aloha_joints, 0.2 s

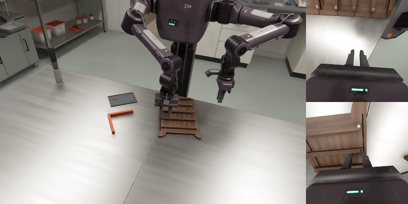R joints 86 -7 -114 60 -67 8 -38, 502 58 782, 0 -1 -100, 30 -95 1, 30. L joints 94 73 -107 123 -78 -7 -116, 365 300 861, 0 0 -100, -97 -26 0, 16. Torso joints 704. Base. Camera 1314 248 1490, -76 -24 -60, -33 94 4
[1.635, 1.277, -1.860, 2.155, -1.368, -0.118, -2.017, 0.15, 1.501, -0.118, -1.997, 1.055, -1.167, 0.140, -0.664, 0.27, 0.704, 0.000, 0.000, 0.000]

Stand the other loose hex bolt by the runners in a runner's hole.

[1.635, 1.278, -1.860, 2.155, -1.368, -0.118, -2.017, 0.15, 1.501, -0.118, -1.997, 1.055, -1.167, 0.140, -0.664, 0.14, 0.704, 0.000, 0.000, 0.000]
